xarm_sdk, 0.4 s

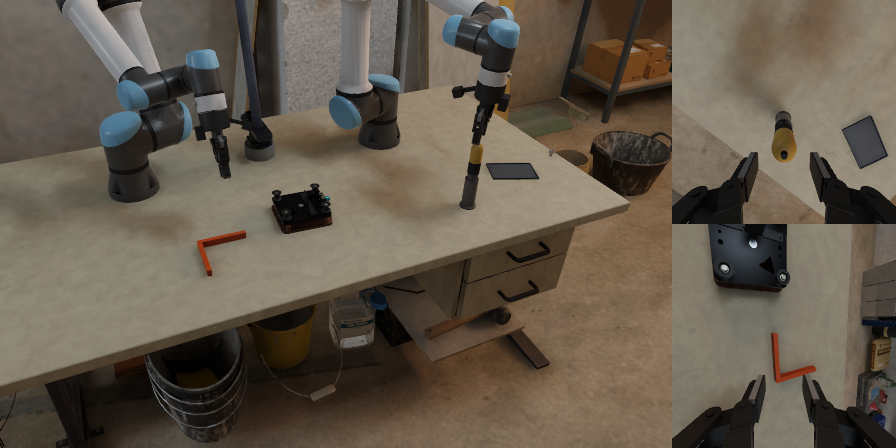R 367 -202 949, 42 0 -91, 90 -7 42, 41. L 534 470 1001, -6 -3 -100, -65 76 2, 56. Camera 1672 -469 1715, -74 33 -59, 40 91 1
right.set_servo_cartesian([367.1, -201.7, 949.4, 155.1, -1.6, 86.4])
right.set_gripper_position(404)
left.set_servo_cartesian([533.7, 470.1, 1000.5, 179.1, -3.5, -139.4])
left.set_gripper_position(552)

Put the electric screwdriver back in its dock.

right.set_servo_cartesian([367.0, -201.7, 949.4, 155.1, -1.6, 86.4])
left.set_servo_cartesian([533.4, 471.0, 1013.1, 179.0, -3.8, -139.4])
